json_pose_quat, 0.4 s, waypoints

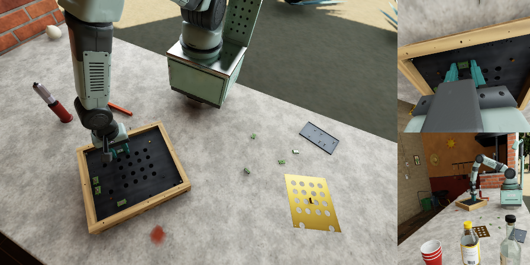R 450 -115 55, 0 0 -100, -78 62 0, 33. Camera 604 231 644, -51 -19 -84, -44 89 6
{"arm": {"position": [0.450, -0.115, 0.055], "rotation": [0.001, -0.436, 0.900, -0.002], "gripper": 0.033}}

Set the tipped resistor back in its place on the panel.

{"arm": {"position": [0.450, -0.115, 0.057], "rotation": [0.001, -0.432, 0.902, -0.002], "gripper": 0.027}}
